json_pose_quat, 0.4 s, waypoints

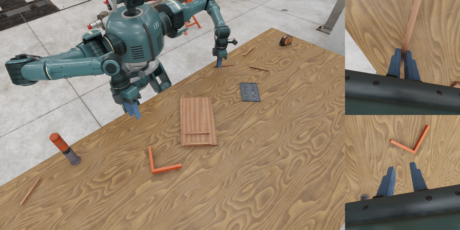R 399 -258 246, 29 0 -96, 93 23 28, 30. L 246 388 60, 2 -2 -100, 84 -54 3, 9. Base. Camera 926 -431 851, -54 35 -76, 62 78 -7
{"right": {"position": [0.399, -0.258, 0.246], "rotation": [0.115, 0.612, 0.777, 0.090], "gripper": 0.030}, "left": {"position": [0.246, 0.388, 0.060], "rotation": [0.014, 0.878, 0.479, 0.001], "gripper": 0.009}, "base": [0.000, 0.000, 0.000]}

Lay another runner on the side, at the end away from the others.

{"left": {"position": [0.266, 0.344, 0.076], "rotation": [0.058, 0.961, 0.269, 0.012], "gripper": 0.000}}
